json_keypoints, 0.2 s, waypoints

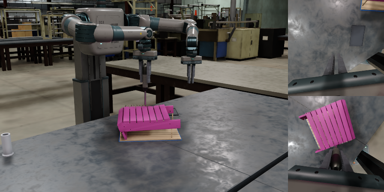R 528 -50 251, 0 0 -100, -92 -38 0, 30. L 505 379 181, 0 0 -100, -48 -88 0, 12. Base. Camera 1766 -1171 582, -72 65 -24, 67 74 -1
{"right": {"points": [528.6, -49.2, 370.9, 551.3, -40.2, 250.8, 505.1, -59.3, 251.0]}, "left": {"points": [505.0, 379.5, 300.6, 497.3, 364.9, 180.6, 512.6, 393.0, 180.5]}, "base": [0.0, 0.0, 0.000]}

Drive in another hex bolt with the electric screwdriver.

{"right": {"points": [528.6, -48.3, 370.1, 538.1, -44.1, 250.1, 519.3, -51.8, 250.1]}, "left": {"points": [505.3, 378.7, 300.6, 497.5, 364.4, 180.6, 512.7, 392.6, 180.6]}, "base": [0.1, -0.4, 0.000]}
